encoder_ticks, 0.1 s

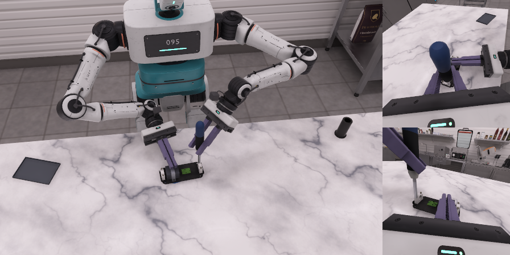R joints 70 29 -124 125 -29 -89 -67, 472 -52 816, 94 25 -22, 26 -97 0, 4. L joints 78 51 -82 121 74 -48 12, 469 34 896, 35 -62 -70, -87 -49 0, 30. Torso joints 281. Base. Camera 1164 -101 1821, -65 11 -76, 16 99 0
2841,2383,635,3465,1714,1033,1282,4,2937,2628,1114,3429,2894,1504,2187,30,281,0,0,2048

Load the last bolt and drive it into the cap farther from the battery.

2842,2384,635,3464,1722,1038,1282,7,2934,2627,1111,3426,2890,1507,2186,0,280,0,0,2048
